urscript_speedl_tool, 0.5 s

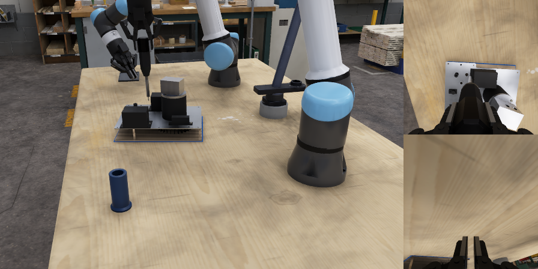R -297 430 1574, 50 79 -35, 71 -14 69, 8. L -189 242 1238, 4 100 2, 100 -4 6, 34. Camera 510, 0 41 91, 100 0 0

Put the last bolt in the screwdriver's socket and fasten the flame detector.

speedl(in_tool([0.162, 0.093, -0.090, 0.31, 0.47, 0.58]), a=5) # right
rq_move(228) # right
speedl(in_tool([-0.003, 0.000, 0.009, 0.00, 0.00, 0.00]), a=5) # left
rq_move(183) # left
